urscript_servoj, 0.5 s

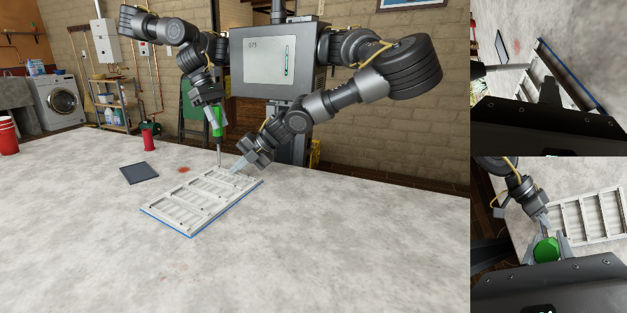R joints 107 20 -102 118 -51 5 105, 445 0 178, 3 45 -89, 100 -6 1, 31. L joints 86 33 -123 123 -12 -24 -6, 440 43 31, 23 -67 -70, -23 67 -71, 0. Torso joints 653. Base. Camera 1031 457 388, -75 -52 -40, -56 83 -3
servoj([1.8641, 0.3427, -1.7805, 2.0619, -0.8850, 0.0796, 1.8358]) # right
rq_move(184) # right
servoj([1.5087, 0.5797, -2.1441, 2.1436, -0.2166, -0.4194, -0.0967]) # left
rq_move(255) # left
set_torso([0.653])
set_base([0.000, 0.000, 0.0000])

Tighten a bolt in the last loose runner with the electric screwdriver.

servoj([1.8677, 0.3705, -1.7759, 2.1137, -0.8911, 0.0711, 1.8545]) # right
rq_move(255) # right
servoj([1.5026, 0.5724, -2.1452, 2.1335, -0.2167, -0.4187, -0.0979]) # left
set_base([0.000, 0.000, -0.0005])
